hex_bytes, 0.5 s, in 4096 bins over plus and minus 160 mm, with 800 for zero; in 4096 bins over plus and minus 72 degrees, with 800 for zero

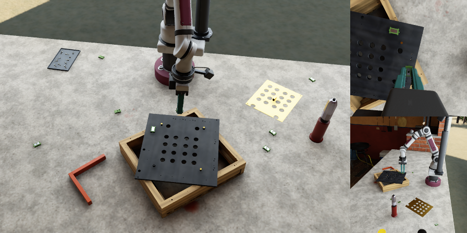R 17 836 814, -5 100 1, 1 -1 100, 12. Camera 966, 0 73 68, 100 0 0

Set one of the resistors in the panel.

8618149BD7FD7B78A1FF7
